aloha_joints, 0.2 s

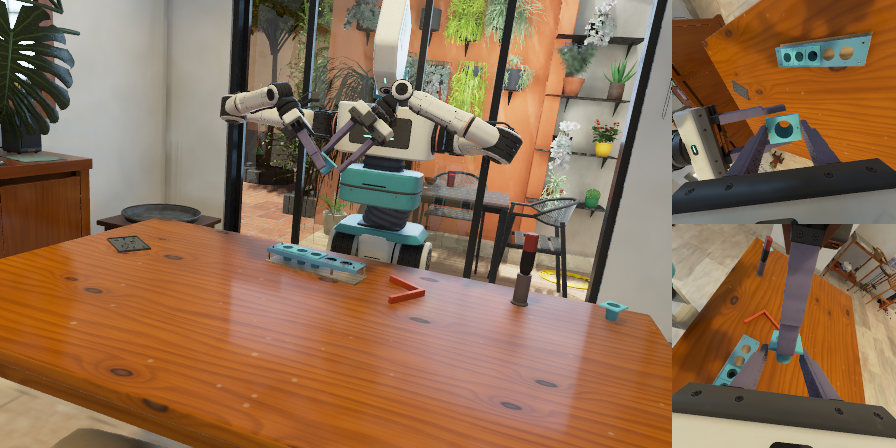R joints 97 56 -81 116 -69 59 -44, 443 -68 326, 18 67 -72, 94 10 32, 58. L joints 90 31 -66 118 -96 74 -94, 431 -43 351, 31 -58 -75, 14 81 -57, 60. Torso joints 361. Base. Camera 1725 430 500, -92 -32 -23, -35 93 10
[1.579, 0.542, -1.157, 2.052, -1.682, 1.286, -1.638, 0.47, 1.688, 0.978, -1.411, 2.023, -1.204, 1.037, -0.762, 0.45, 0.361, 0.000, 0.000, 0.000]

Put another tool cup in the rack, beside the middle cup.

[1.582, 0.547, -1.152, 2.056, -1.675, 1.289, -1.638, 0.43, 1.692, 0.986, -1.405, 2.023, -1.194, 1.046, -0.767, 0.45, 0.361, 0.000, 0.000, 0.000]
